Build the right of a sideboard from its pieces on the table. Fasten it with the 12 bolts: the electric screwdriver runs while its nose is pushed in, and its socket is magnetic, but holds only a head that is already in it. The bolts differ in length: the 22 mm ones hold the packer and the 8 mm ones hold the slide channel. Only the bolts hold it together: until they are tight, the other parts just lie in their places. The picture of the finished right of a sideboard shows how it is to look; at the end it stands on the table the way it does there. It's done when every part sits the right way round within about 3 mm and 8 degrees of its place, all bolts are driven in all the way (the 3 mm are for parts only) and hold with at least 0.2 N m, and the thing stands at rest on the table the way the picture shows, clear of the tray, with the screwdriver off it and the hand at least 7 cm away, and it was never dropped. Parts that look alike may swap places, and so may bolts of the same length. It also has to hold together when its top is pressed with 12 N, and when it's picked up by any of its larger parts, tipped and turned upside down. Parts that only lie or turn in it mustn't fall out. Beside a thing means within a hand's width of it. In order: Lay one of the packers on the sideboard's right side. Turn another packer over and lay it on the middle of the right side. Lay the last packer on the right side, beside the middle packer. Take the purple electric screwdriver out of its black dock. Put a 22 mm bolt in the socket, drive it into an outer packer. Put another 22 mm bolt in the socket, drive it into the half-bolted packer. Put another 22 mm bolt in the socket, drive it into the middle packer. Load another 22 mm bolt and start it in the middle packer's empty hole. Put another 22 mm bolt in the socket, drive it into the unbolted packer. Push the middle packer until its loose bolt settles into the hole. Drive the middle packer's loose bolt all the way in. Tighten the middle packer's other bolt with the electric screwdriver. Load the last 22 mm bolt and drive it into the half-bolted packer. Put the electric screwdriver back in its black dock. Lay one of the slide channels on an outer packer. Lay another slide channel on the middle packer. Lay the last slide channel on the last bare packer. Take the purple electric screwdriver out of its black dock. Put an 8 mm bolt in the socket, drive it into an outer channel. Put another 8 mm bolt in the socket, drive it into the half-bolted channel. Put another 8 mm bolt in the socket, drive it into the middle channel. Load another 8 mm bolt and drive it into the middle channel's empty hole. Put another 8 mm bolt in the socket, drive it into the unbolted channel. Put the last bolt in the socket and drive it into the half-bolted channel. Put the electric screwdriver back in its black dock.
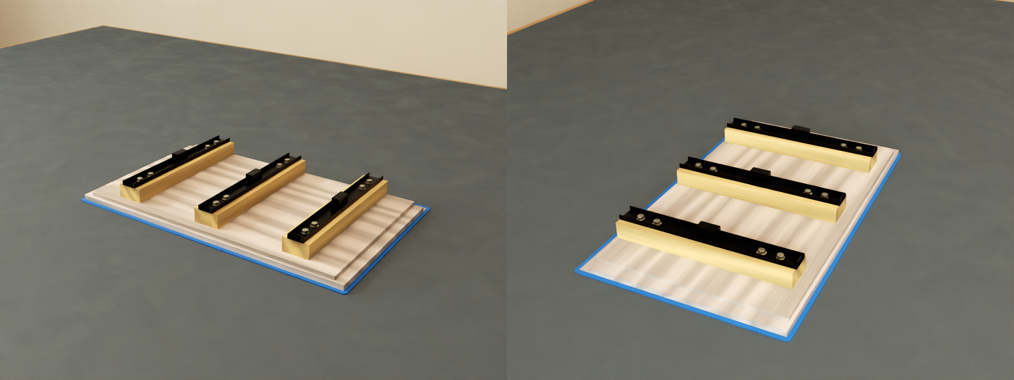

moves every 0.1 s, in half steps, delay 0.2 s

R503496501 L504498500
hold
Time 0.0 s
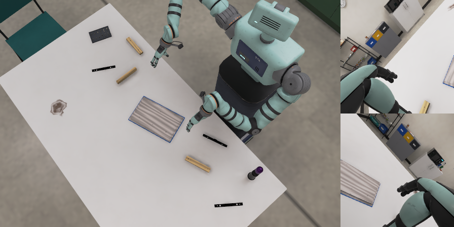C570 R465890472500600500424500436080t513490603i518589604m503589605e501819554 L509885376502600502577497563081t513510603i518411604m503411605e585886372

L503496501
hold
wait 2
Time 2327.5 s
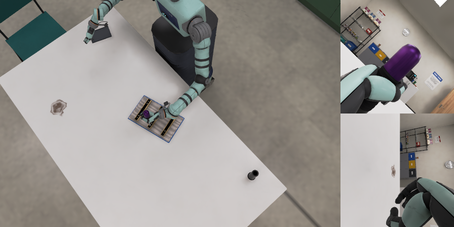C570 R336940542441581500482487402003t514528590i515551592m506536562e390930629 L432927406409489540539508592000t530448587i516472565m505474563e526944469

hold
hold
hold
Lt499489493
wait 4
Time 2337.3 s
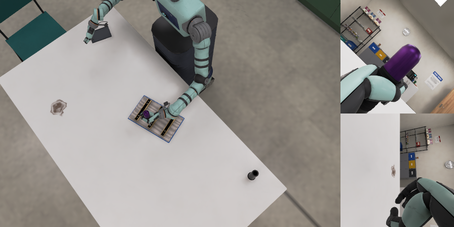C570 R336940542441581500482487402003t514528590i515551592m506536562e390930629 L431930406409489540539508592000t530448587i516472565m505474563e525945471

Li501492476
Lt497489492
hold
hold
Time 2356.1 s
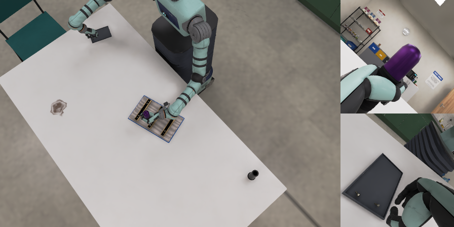C570 R336968566487599491596515525001t515529591i515549592m505536563e373910608 L431932407409490540539509592000t530447587i516472565m504474563e520947473

R505504504507488501500
hold
hold
R502498499500500500500
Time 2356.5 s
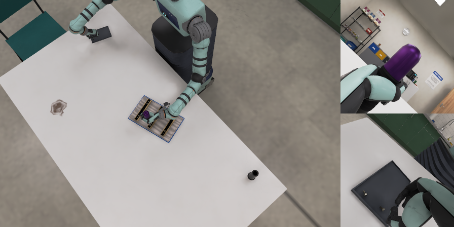C570 R337970567489599495592512537001t515529591i515549592m505536563e373911606 L431932407409490540539509592000t530447587i516472565m504474563e520947473

hold
R502496499
Lm500486484
Li500492476
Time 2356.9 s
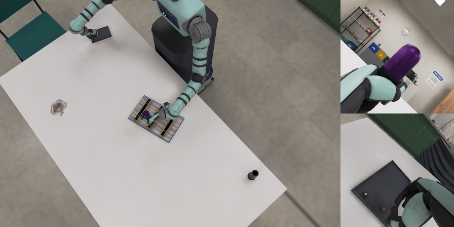C570 R337970567489599495592512537001t515529591i515549592m505536563e373911606 L431932407409490540539509592000t530447587i516472565m504474563e520947473

hold
hold
hold
hold
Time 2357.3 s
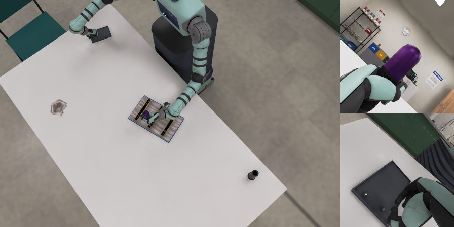C570 R337970567489599495592512537001t515529591i515549592m505536563e373911606 L431932407409490540539509592000t530447587i516472565m505474563e520947473

hold
hold
hold
hold
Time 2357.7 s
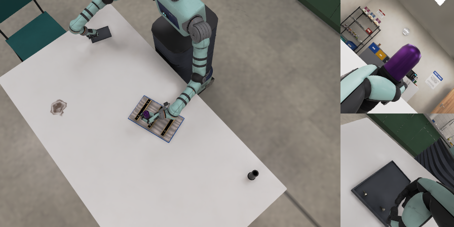C570 R337970567489599495592512537001t515529591i515549592m505536563e373911606 L431932407409490540539509592000t530447587i516472565m505474563e520947473

hold
hold
hold
hold
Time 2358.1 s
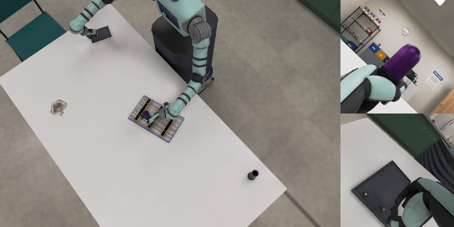C570 R337970567489599495592512537001t515529591i515549592m505536563e373911606 L431932407409490540539509592000t530447587i516472565m505474563e520947473

hold
hold
hold
hold
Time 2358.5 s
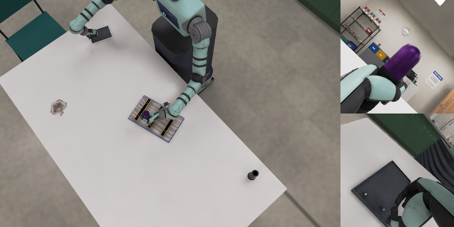C570 R337970567489599495592512537001t515529591i515549592m505536563e373911606 L431932407409490540539509592000t530447587i516472565m505474563e520947473

Li501492476
hold
hold
hold
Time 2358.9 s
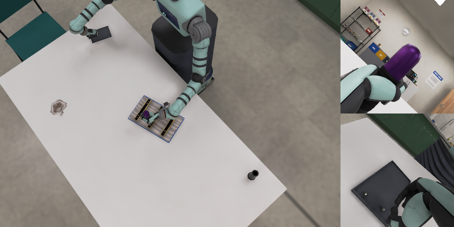C570 R337970567489599495592512537001t515529591i515549592m505536563e373911606 L431932407409490540539509592000t530447587i516472565m505474563e520947473

hold
hold
hold
hold
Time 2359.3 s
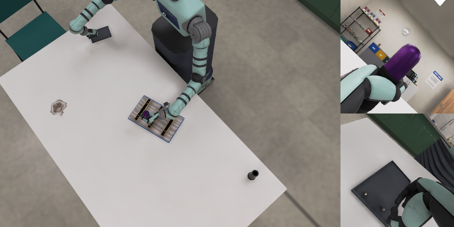C570 R337970567489599495592512537001t515529591i515549592m505536563e373911606 L431932407409490540539509592000t530447587i516472565m505474563e520947473

hold
hold
hold
Lm500487483
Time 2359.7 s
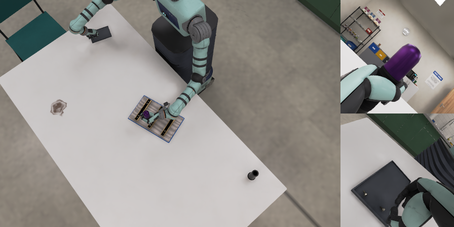C570 R337970567489599495592512537001t515529591i515549592m505536563e373911606 L431932407409490540539509592000t530447587i516472565m505474563e520947473

hold
hold
hold
hold
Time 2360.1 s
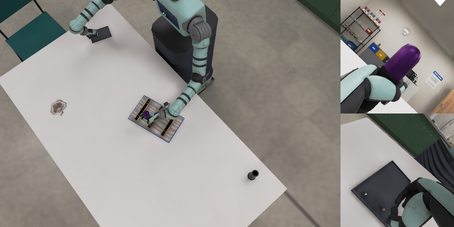C570 R337970567489599495592512537001t515529591i515549592m505536563e373911606 L431932407409490540539509592000t530447587i516472565m505474563e520947473

hold
hold
hold
hold
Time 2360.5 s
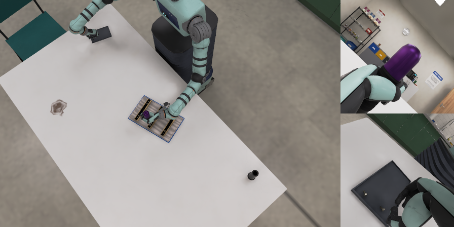C570 R337970567489599495592512537001t515529591i515549592m505536563e373911606 L431932407409490540539509592000t530447587i516472565m505474563e520947473

hold
hold
hold
hold
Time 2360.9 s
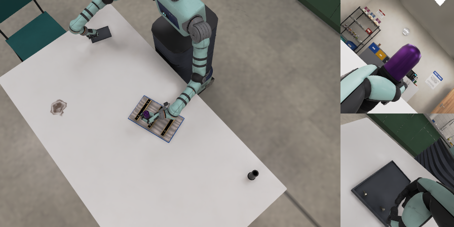C570 R337970567489599495592512537001t515529591i515549592m505536563e373911606 L431932407409490540539509592000t530447587i516472565m505474563e520947473

hold
hold
hold
Li500492476
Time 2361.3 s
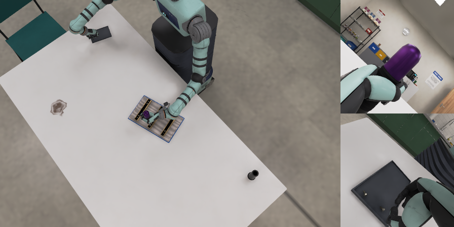C570 R337970567489599495592512537001t515529591i515549592m505536563e373911606 L431932407409490540539509592000t530447587i516472565m505474563e520947473

hold
hold
hold
hold
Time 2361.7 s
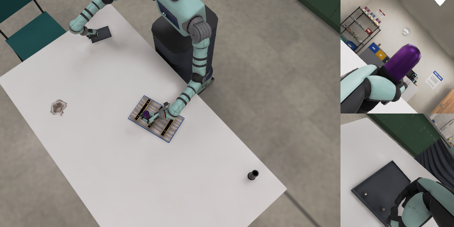C570 R337970567489599495592512537001t515529591i515549592m505536563e373911606 L431932407409490540539509592000t530447587i516472565m505474563e520947473

hold
hold
hold
hold
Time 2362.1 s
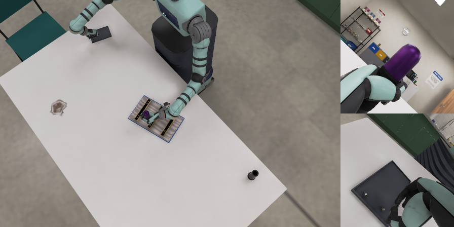C570 R337970567489599495592512537001t515529591i515549592m505536563e373911606 L431932407409490540539509592000t530447587i516472565m505474563e520947473

hold
hold
hold
hold
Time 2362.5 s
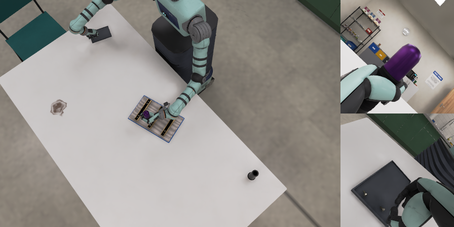C570 R337970567489599495592512537001t515529591i515549592m505536563e373911606 L431932407409490540539509592000t530447587i516472565m505474563e520947473

hold
hold
Li501492476
hold
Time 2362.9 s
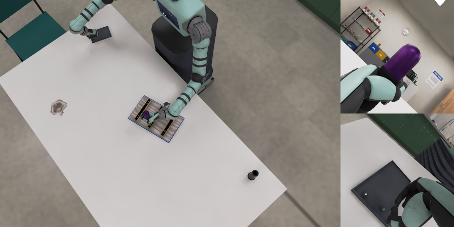C570 R337970567489599495592512537001t515529591i515549592m505536563e373911606 L431932407409490540539509592000t530447587i516472565m505474563e520947473

hold
hold
hold
hold
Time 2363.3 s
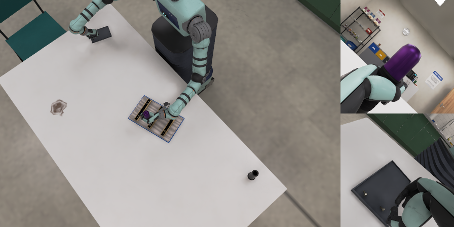C570 R337970567489599495592512537001t515529591i515549592m505536563e373911606 L431932407409490540539509592000t530447587i516472565m505474563e520947473

hold
hold
hold
hold
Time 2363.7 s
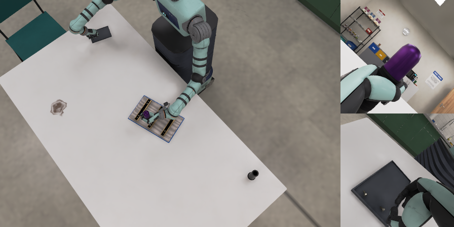C570 R337970567489599495592512537001t515529591i515549592m505536563e373911606 L431932407409490540539509592000t530447587i516472565m505474563e520947473

hold
hold
hold
hold
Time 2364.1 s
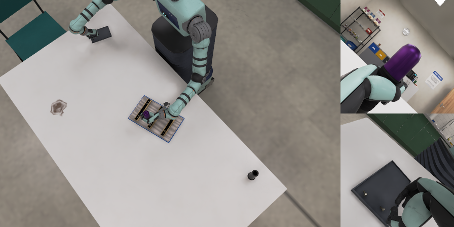C570 R337970567489599495592512537001t515529591i515549592m505536563e373911606 L431932407409490540539509592000t530447587i516472565m505474563e520947473

hold
hold
hold
hold
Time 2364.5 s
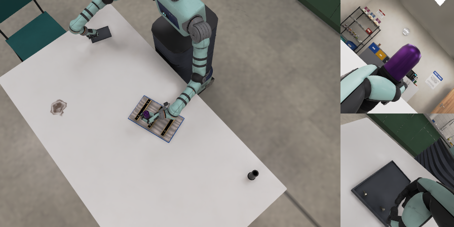C570 R337970567489599495592512537001t515529591i515549592m505536563e373911606 L431932407409490540539509592000t530447587i516472565m505474563e520947473

hold
Lt497489493
hold
hold
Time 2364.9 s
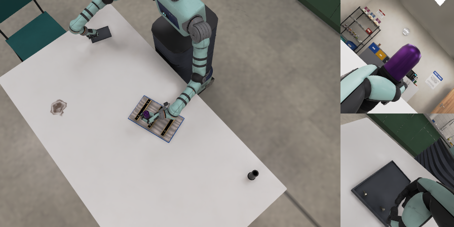C570 R337970567489599495592512537001t515529591i515549592m505536563e373911606 L431932407409490540539509592000t530447587i516472565m505474563e520947473

hold
hold
hold
Lt498489493
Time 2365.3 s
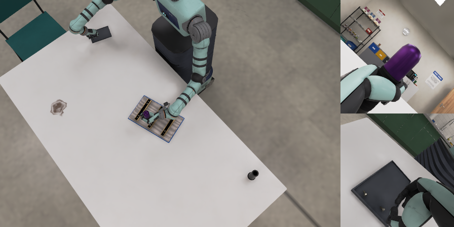C570 R337970567489599495592512537001t515529591i515549592m505536563e373911606 L431932407409490540539509592000t530447587i516472565m505474563e520947473

hold
Li500492476
hold
hold
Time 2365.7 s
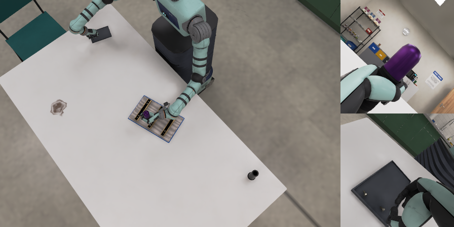C570 R337970567489599495592512537001t515529591i515549592m505536563e373911606 L431932407409490540539509592000t530447587i516472565m505474563e520947473

hold
hold
hold
hold
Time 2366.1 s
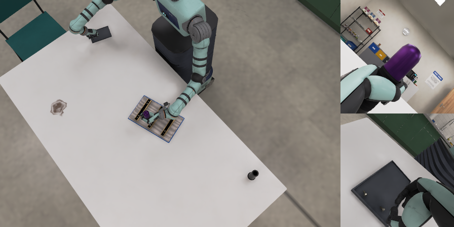C570 R337970567489599495592512537001t515529591i515549592m505536563e373911606 L431932407409490540539509592000t530447587i516472565m505474563e520947473

hold
Lm500486484
hold
hold
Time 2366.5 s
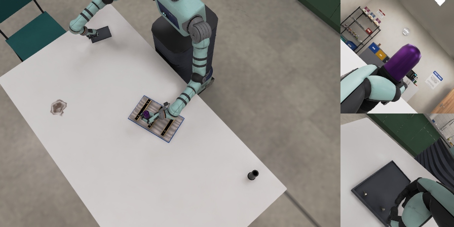C570 R337970567489599495592512537001t515529591i515549592m505536563e373911606 L431932407409490540539509592000t530447587i516472565m505474563e520947473

hold
hold
hold
Li501492476
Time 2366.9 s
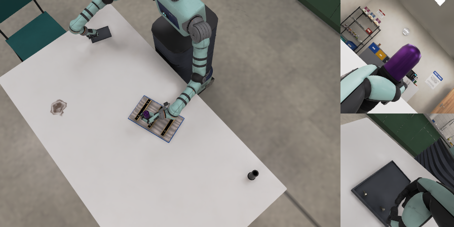C570 R337970567489599495592512537001t515529591i515549592m505536563e373911606 L431932407409490540539509592000t530447587i516472565m505474563e520947473

hold
hold
hold
hold
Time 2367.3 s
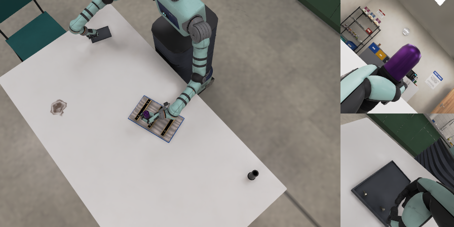C570 R337970567489599495592512537001t515529591i515549592m505536563e373911606 L431932407409490540539509592000t530447587i516472565m505474563e520947473

hold
hold
hold
hold
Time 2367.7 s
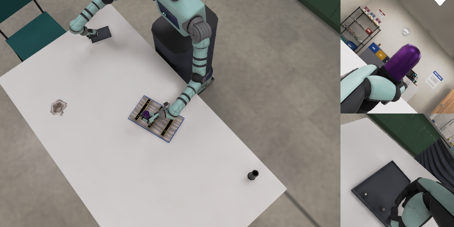C570 R337970567489599495592512537001t515529591i515549592m505536563e373911606 L431932407409490540539509592000t530447587i516472565m505474563e520947473

hold
hold
hold
hold
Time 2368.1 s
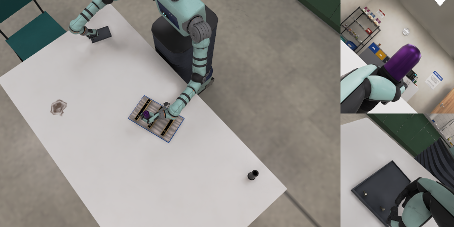C570 R337970567489599495592512537001t515529591i515549592m505536563e373911606 L431932407409490540539509592000t530447587i516472565m505474563e520947473

hold
Lm500487483
hold
hold
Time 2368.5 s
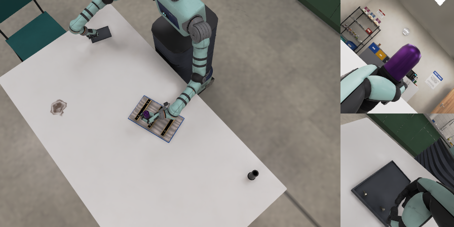C570 R337970567489599495592512537001t515529591i515549592m505536563e373911606 L431932407409490540539509592000t530447587i516472565m505474563e520947473

hold
hold
hold
Lt498489493
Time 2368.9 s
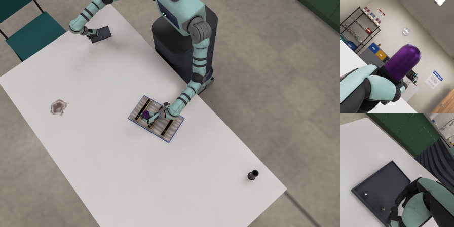C570 R337970567489599495592512537001t515529591i515549592m505536563e373911606 L431932407409490540539509592000t530447587i516472565m505474563e520947473

hold
hold
hold
hold
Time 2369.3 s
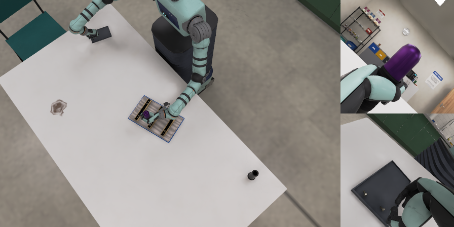C570 R337970567489599495592512537001t515529591i515549592m505536563e373911606 L431932407409490540539509592000t530447587i516472565m505474563e520947473

hold
hold
hold
hold
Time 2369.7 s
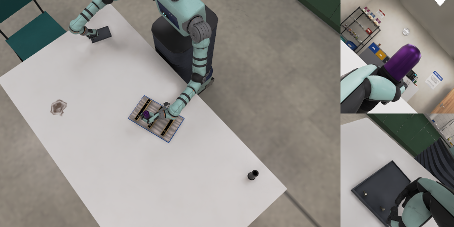C570 R337970567489599495592512537001t515529591i515549592m505536563e373911606 L431932407409490540539509592000t530447587i516472565m505474563e520947473

hold
hold
hold
hold
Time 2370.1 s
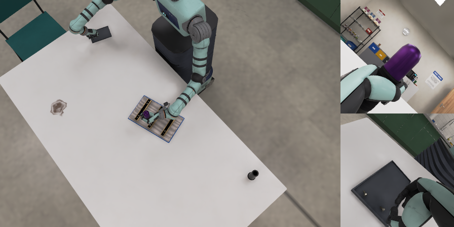C570 R337970567489599495592512537001t515529591i515549592m505536563e373911606 L431932407409490540539509592000t530447587i516472565m505474563e520947473

hold
hold
Li500492476
hold
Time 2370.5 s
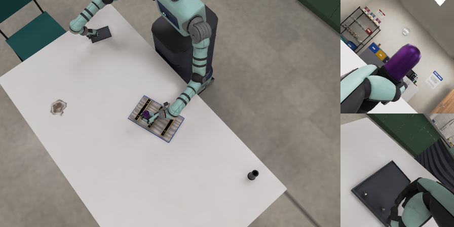C570 R337970567489599495592512537001t515529591i515549592m505536563e373911606 L431932407409490540539509592000t530447587i516472565m505474563e520947473

hold
hold
hold
hold
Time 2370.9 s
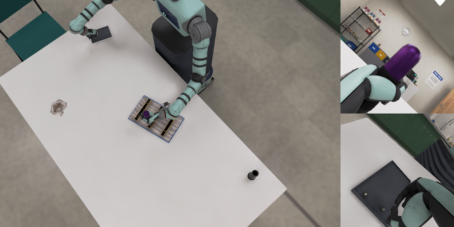C570 R337970567489599495592512537001t515529591i515549592m505536563e373911606 L431932407409490540539509592000t530447587i516472565m505474563e520947473

hold
hold
hold
R497508502500502500500
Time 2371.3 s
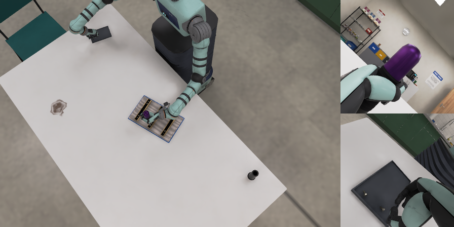C570 R337970567489599495592512537001t515529591i515549592m505536563e373911606 L431932407409490540539509592000t530447587i516472565m505474563e520947473

R491522508501506502500
R491524508501506502500
R494518506501506502500
R498514504
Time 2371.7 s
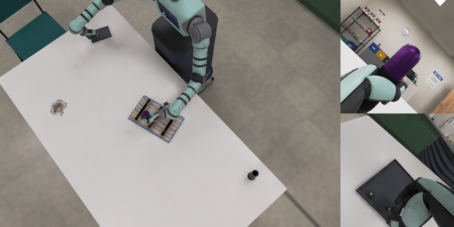C570 R335974569489599495593512534001t515529591i515549592m505536563e374913603 L431932407409490540539509592000t530447587i516472565m505474563e520947473

R502512499
R502506499 Li501492476
hold
hold
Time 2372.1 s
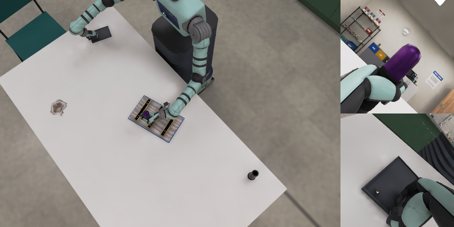C570 R334977569488599496594513533001t515529590i515549591m505536563e374914602 L431932407409490540539509592000t530447587i516472565m505474563e520947473

Rt499501500i500500501
Rt499505500i500496501
Lm499486484
Rt500504500i500496500
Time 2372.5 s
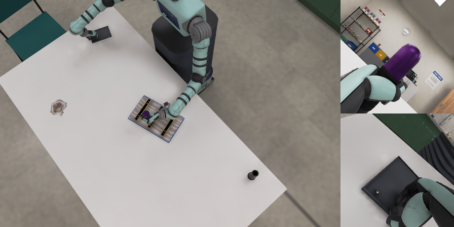C570 R334977569488599496594513533000t515530590i515548591m505536563e374914602 L431932407409489540539509592000t530447587i516472565m505474563e520947474

Rt500504500i500496500
Rt500499500i500501501
Rt500501498i500499499m500500499
Rt501502498i501498499m500500497
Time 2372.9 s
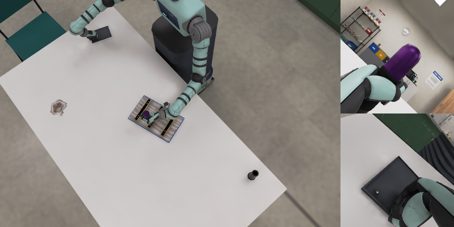C570 R334977569488599496594513533000t514534591i516545591m505536563e374914602 L431931407409489540539509592000t530447587i516472565m504474563e520947473

hold
Rm500500497 Lm500487483
Ri500498500m500500497
hold
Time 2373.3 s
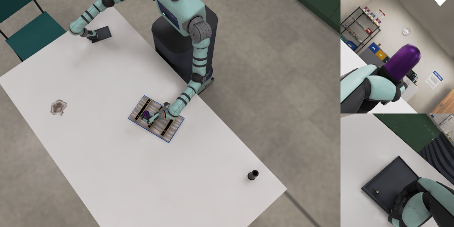C570 R334977569488599496594513533000t515533590i517545591m505536560e374914602 L431932407409489540539509592000t530447587i516472565m504474563e520947473

Rm500500498
R503498501499500498500t500502499i500499500m500501499
R503494501499500494500 L503504501
R503484498497500483500 L503502501
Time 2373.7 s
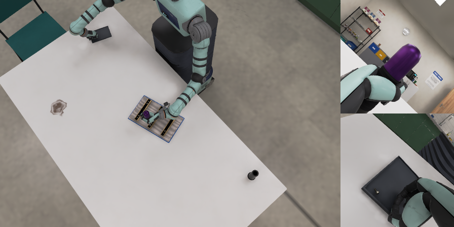C570 R335977569488599496594512533000t515533590i516544591m505537557e374914602 L431932407409489540539509592000t530447587i516472565m504474563e520947473

R508474486492500474500m500500501 L502498499501500502500m500487483
R528472461484500479500t500501500 L502496499
R549472436477502488500 L503494501
R559472425473504490500 L504486502501500502500
